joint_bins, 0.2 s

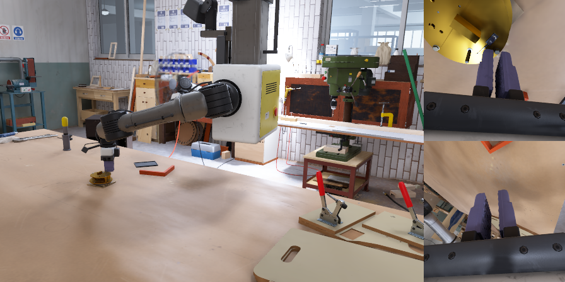R joints 51 60 -39 100 108 -92 54, 489 -324 265, -7 59 -80, -34 -77 -54, 14. L joints 74 14 -92 62 79 -78 -101, 621 73 62, -1 0 -100, 49 -87 0, 8. Torso joints 320. Base. Camera -440 1363 557, 39 -90 -22, -92 -40 1

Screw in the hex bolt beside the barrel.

128 128 128 128 128 128 128 37 125 124 135 122 123 125 201 24 128 128 128 128
